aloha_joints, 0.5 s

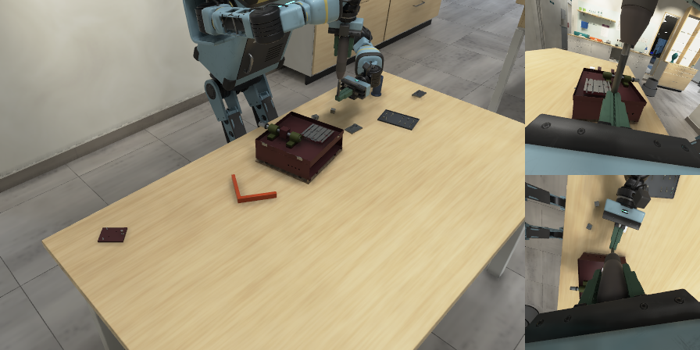R joints 122 12 -83 89 101 -99 139, 460 2 1106, 0 0 -100, 87 49 0, 36. L joints 59 36 -60 93 -44 44 -89, 460 11 925, -1 -100 -8, -100 1 1, 1. Torso joints 454. Base. Camera 1353 -1272 1768, -56 55 -62, 70 71 0
[1.035, 0.628, -1.048, 1.625, -0.761, 0.760, -1.554, 0.01, 2.129, 0.202, -1.450, 1.551, 1.764, -1.731, 2.433, 0.33, 0.454, 0.000, 0.000, 0.000]

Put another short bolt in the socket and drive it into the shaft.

[1.034, 0.627, -1.048, 1.624, -0.760, 0.760, -1.555, 0.12, 2.129, 0.200, -1.450, 1.553, 1.763, -1.731, 2.436, 0.00, 0.454, 0.000, 0.000, 0.000]
